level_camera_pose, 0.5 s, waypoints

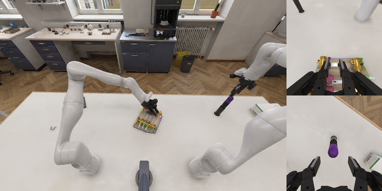R 656 563 542, 0 100 0, 88 0 48, 71. L 97 717 488, 64 70 -30, -44 1 -90, 25. Camera 826, 0 73 68, 100 0 0
R664641386500600500588500548071 L524679372564570470456501410025

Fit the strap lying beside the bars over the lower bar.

L501682362564571469456500410022
